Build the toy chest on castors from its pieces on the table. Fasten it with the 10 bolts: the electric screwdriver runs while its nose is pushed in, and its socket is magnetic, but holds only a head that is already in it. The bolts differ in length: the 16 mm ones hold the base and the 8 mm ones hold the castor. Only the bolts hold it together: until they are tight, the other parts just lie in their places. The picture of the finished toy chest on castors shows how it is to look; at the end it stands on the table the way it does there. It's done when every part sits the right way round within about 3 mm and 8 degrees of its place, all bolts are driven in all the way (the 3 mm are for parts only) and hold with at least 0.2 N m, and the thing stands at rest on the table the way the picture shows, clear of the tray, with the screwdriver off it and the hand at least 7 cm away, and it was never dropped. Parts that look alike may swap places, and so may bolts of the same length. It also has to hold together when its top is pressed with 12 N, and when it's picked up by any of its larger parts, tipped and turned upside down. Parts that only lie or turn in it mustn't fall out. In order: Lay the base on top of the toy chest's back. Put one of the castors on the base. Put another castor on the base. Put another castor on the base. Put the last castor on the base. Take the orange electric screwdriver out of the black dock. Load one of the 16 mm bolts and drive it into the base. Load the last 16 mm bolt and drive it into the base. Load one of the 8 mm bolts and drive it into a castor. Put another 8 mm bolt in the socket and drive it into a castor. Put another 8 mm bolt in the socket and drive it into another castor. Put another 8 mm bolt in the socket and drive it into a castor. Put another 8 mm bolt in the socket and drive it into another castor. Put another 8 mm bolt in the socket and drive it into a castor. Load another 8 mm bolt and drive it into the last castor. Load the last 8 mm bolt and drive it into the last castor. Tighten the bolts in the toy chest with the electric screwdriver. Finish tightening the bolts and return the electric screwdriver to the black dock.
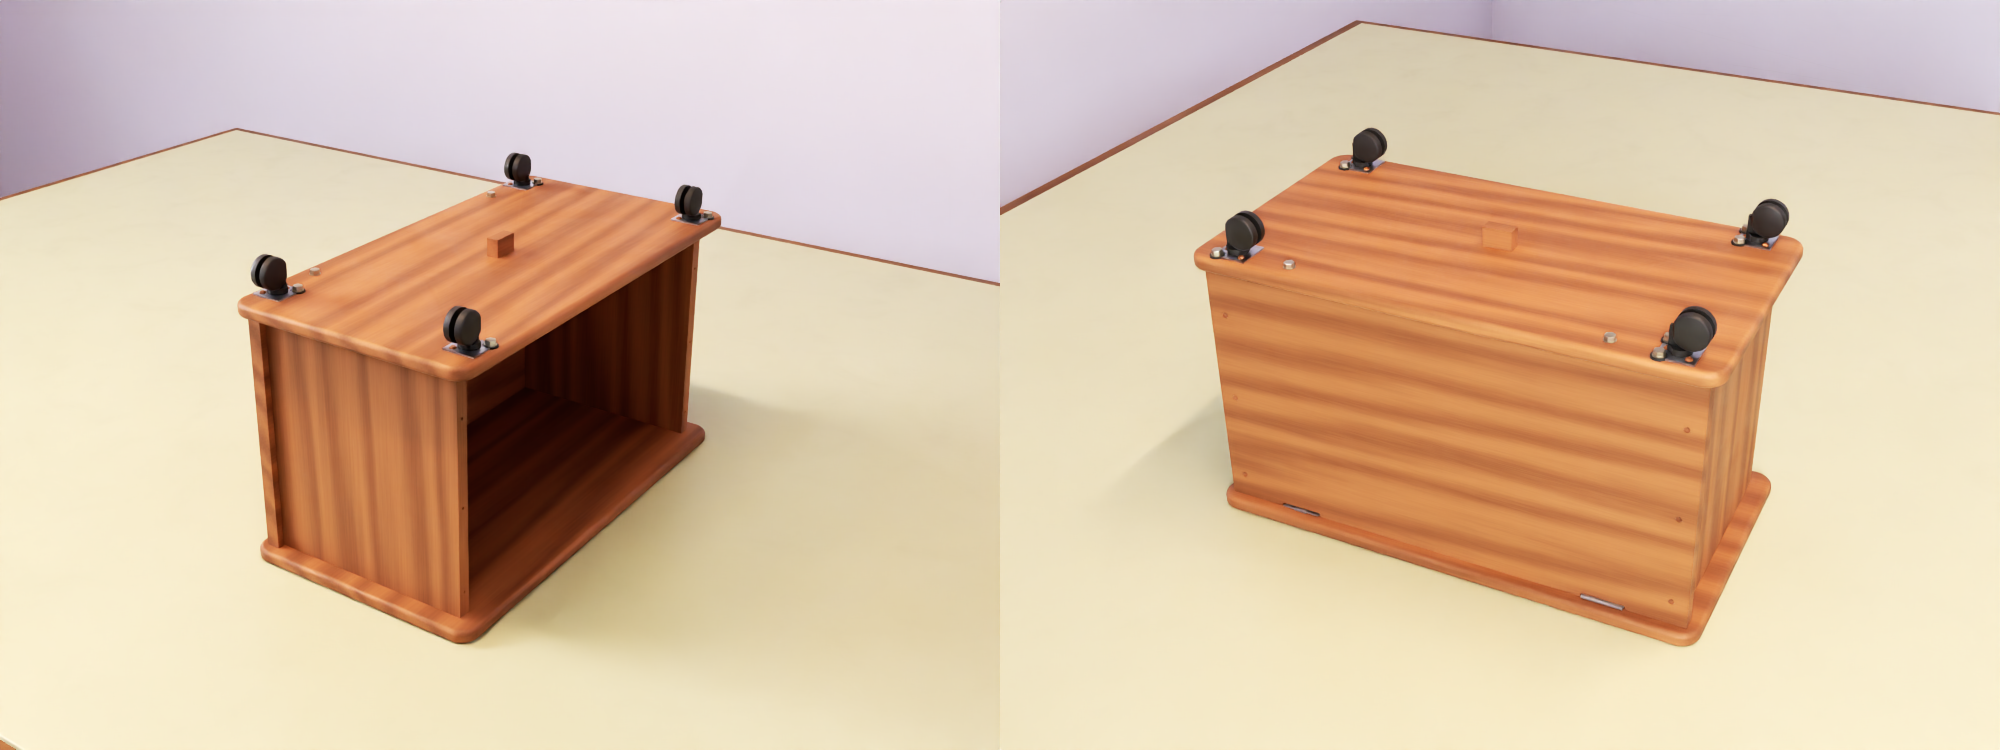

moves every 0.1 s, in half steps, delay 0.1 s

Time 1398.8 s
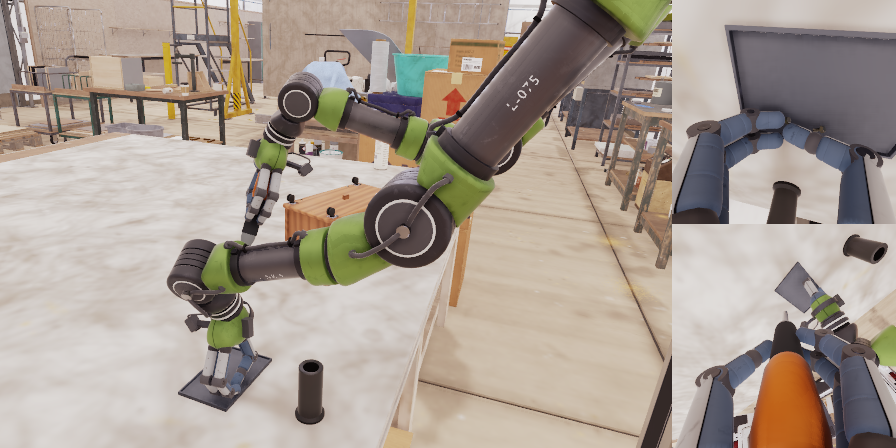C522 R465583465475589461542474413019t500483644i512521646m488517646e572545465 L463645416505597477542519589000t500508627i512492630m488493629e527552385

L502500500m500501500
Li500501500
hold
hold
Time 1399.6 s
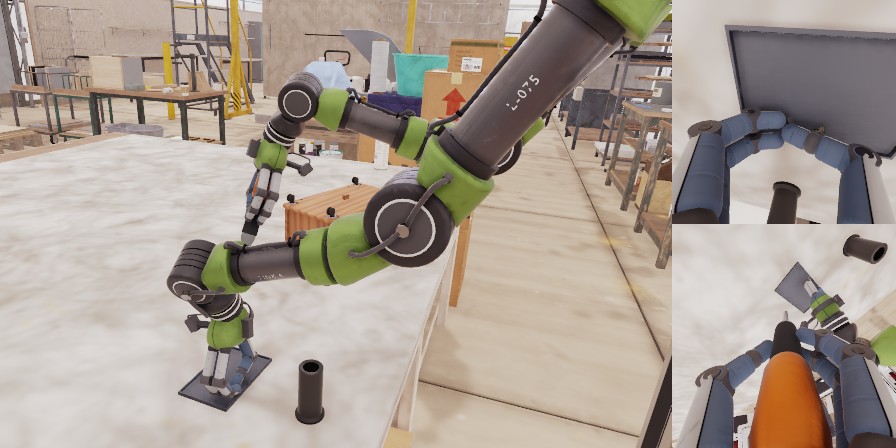C522 R465582465475589461542474413019t500483644i512521646m488517646e572545465 L463645416505597477542519589000t500507627i512493629m488494629e527552385

L500500508508500502500
L500500510512500502500
L500500508515500505500
L500498508521500506500t500500501
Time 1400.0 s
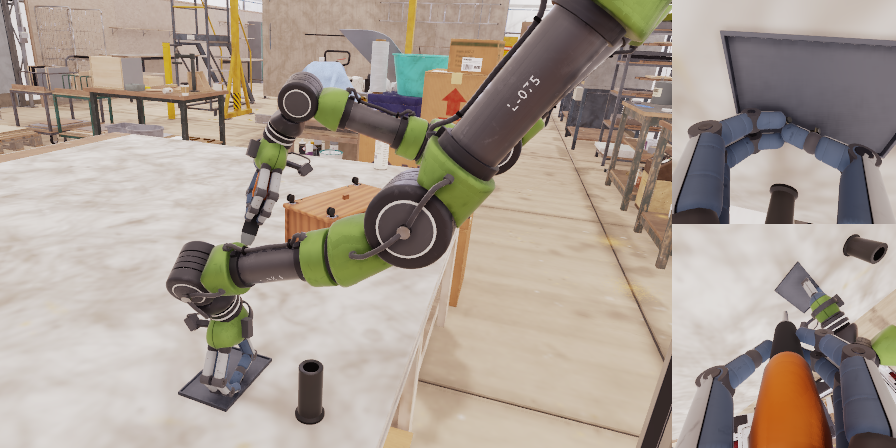C522 R465582465475589461542474413019t500483644i512521646m488517646e572545465 L462645417505598481542515589000t500507627i512493629m488494629e527552385

L500498508527500507500
L500498508531500508500i500501500m500501500
L501500504524500505500
Lt500499500
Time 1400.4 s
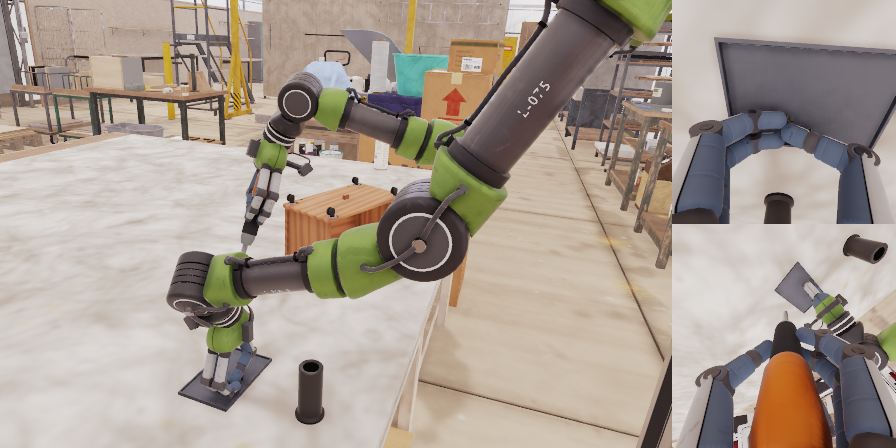C522 R465582465475589461542474413019t500483644i512521646m488517646e572545465 L462645419501600497542503591000t500506628i512494629m488494629e530555382

L502498500504500501500i500501500m500501500
hold
hold
Li500501500m500501500
hold
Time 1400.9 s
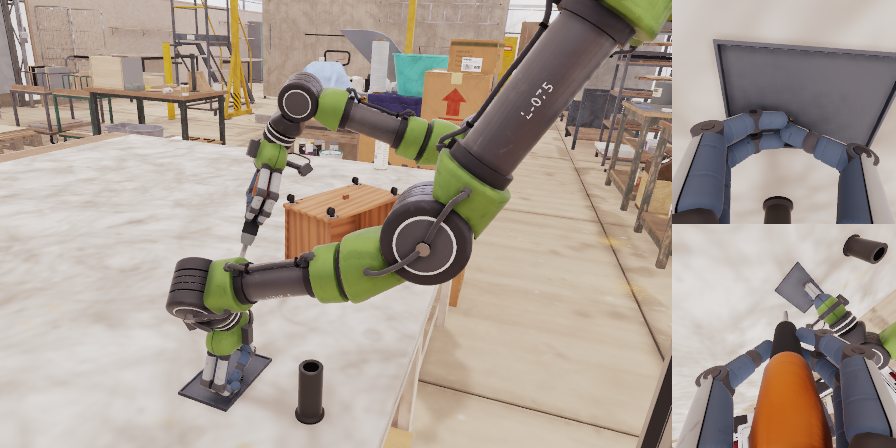C522 R465583465475589461542474413019t500483644i512521646m488517646e572545465 L462645419500600500542500591000t500505627i512494629m488495630e531555380

Lt500501500i500499500m500499500
L502496500t500502501
L502492500t500510502i500491501m500490501
L502488500t500507502i500496501m500495501
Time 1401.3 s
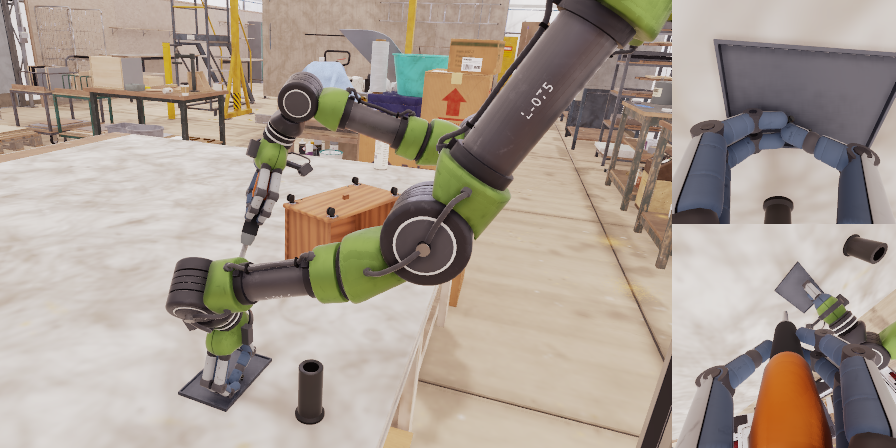C522 R465582465475589461542474413019t500483644i512521646m488517646e572545465 L462645419500600500542500591000t500506628i512494630m488494630e531555380

L502476500t500510501i500490501m500490501
L502464502t500509500i500491500m500491500
L502452502t500507500i500492500
L502446500
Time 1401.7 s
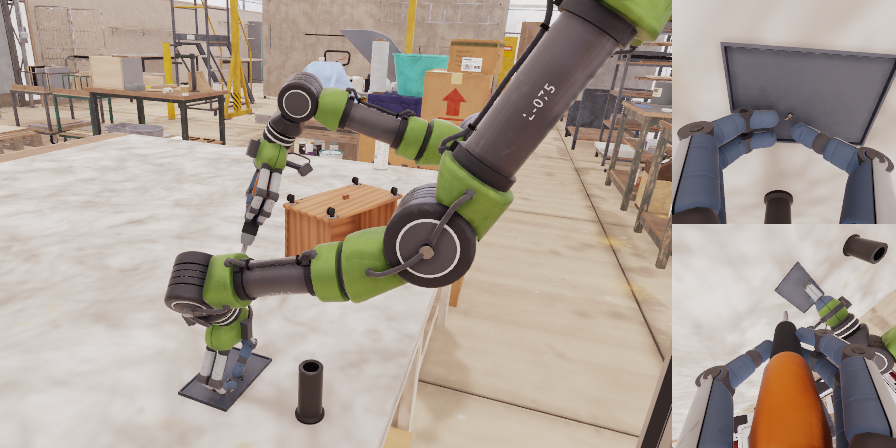C522 R465583465475589461542474413019t500483644i512521646m488517646e572545465 L461642419500600500542500591016t500518629i512484631m488484631e532556380

L504454499
L502472498
hold
hold
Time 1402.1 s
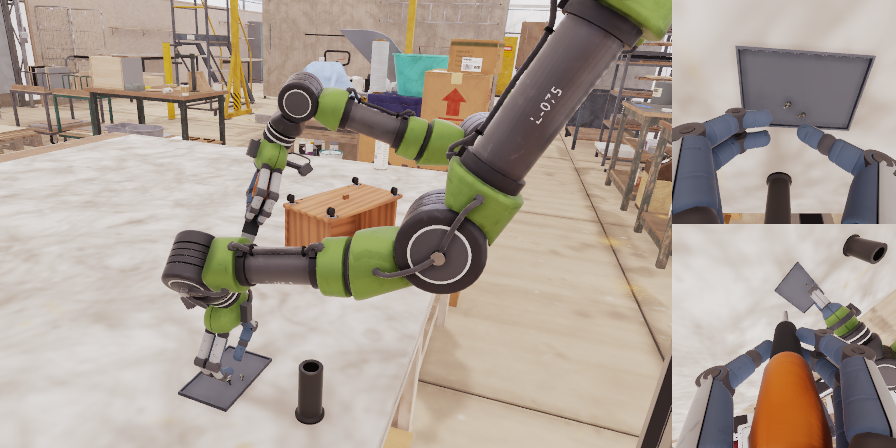C522 R465582465475589461542474413019t500483644i512521646m488517646e572545465 L462635419500600500542500591024t500521629i512480631m488480630e535557379

hold
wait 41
L504496501500498500500
L504496503500492500500
L504496503500482500500
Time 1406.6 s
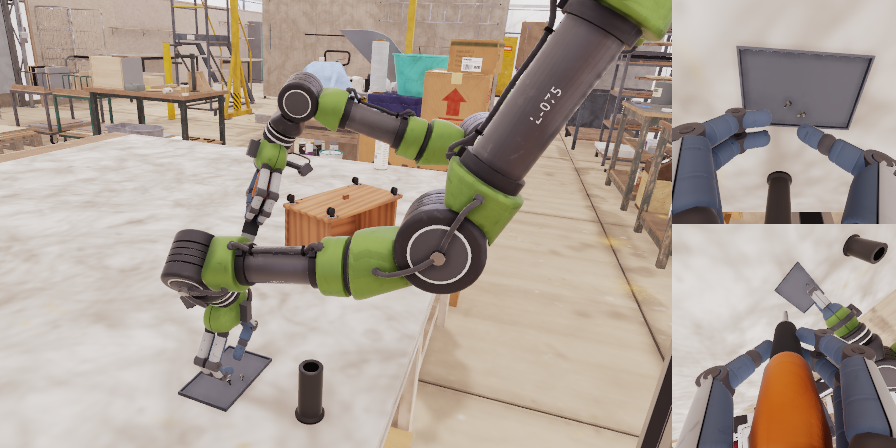C522 R465582465475589461542474413019t500483644i512521646m488517646e572545465 L461635419500600500542500591024t500521629i512480631m488480630e535557379

L505494505500462500500
L507494507500446500500
L505508507500450502500
L506526503500466502500
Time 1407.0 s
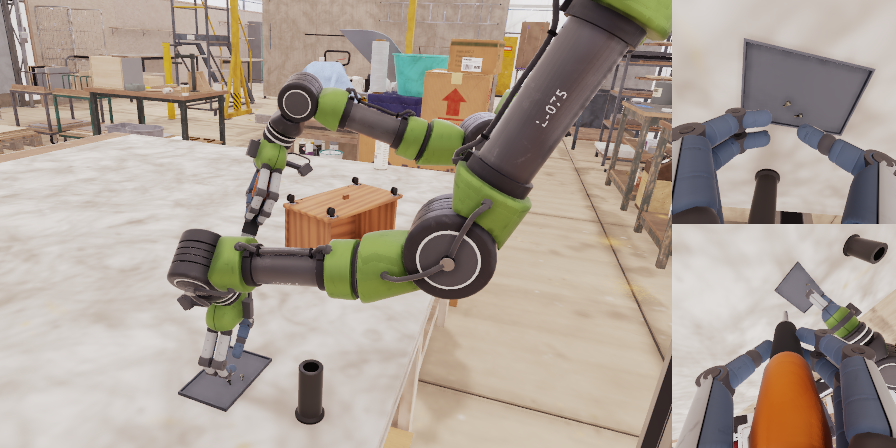C522 R465583465475589461542474413019t500483644i512521646m488517646e572545465 L462634420501600500524500597024t500521629i512480631m488480630e538559378

L504534501
Rm500484494 L502528500
L502516500
hold
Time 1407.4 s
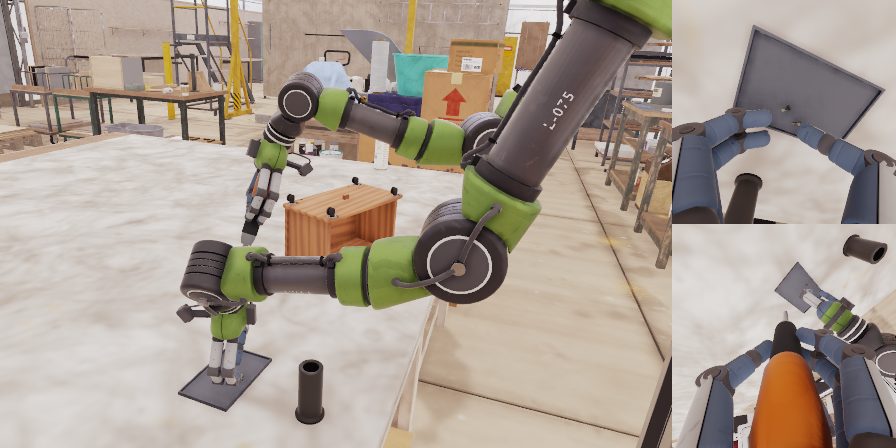C522 R465583465475589461542474413019t500483644i512521646m488517646e572545465 L462639420500600500510500600024t500521629i512480631m488480630e540559378

hold
hold
hold
hold
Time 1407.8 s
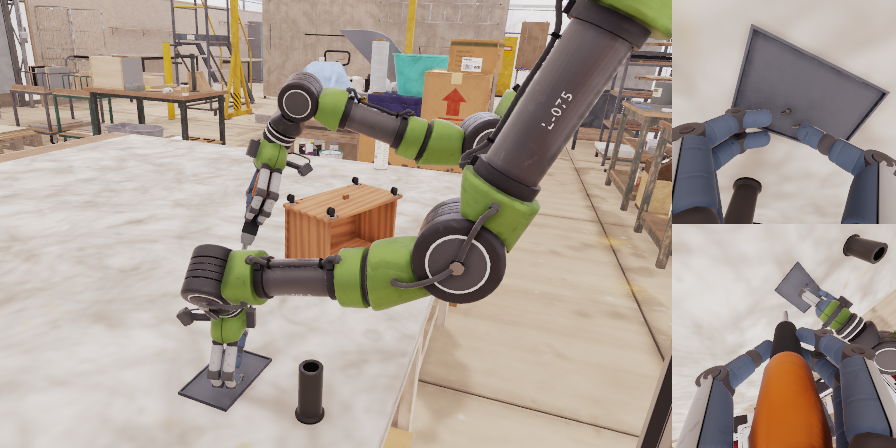C522 R465582465475589461542474413019t500483644i512521646m488517646e572545465 L462640420500600500510500600024t500521629i512480631m488480630e540559378

hold
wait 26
Lt500498500i500502500m500502500
L502500500500494500500t500495500i500505500m500505500
L502504500502486500500t500495500
